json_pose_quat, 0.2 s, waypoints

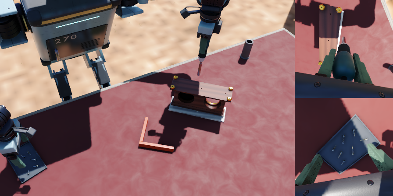R 479 -338 826, -2 11 -99, 95 -30 -5, 94. L 482 375 1045, 0 -1 -100, -68 73 0, 34. Base. Camera 1166 -195 1727, -60 30 -74, 44 90 0
{"right": {"position": [0.479, -0.338, 0.826], "rotation": [0.049, -0.806, -0.589, -0.023], "gripper": 0.094}, "left": {"position": [0.482, 0.375, 1.045], "rotation": [0.001, 0.368, -0.930, 0.003], "gripper": 0.034}, "base": [0.000, 0.000, 0.000]}

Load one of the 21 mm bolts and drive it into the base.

{"right": {"position": [0.476, -0.333, 0.815], "rotation": [0.019, -0.868, -0.496, -0.004], "gripper": 0.062}, "left": {"position": [0.491, 0.356, 1.066], "rotation": [0.000, 0.491, -0.871, 0.002], "gripper": 0.000}}
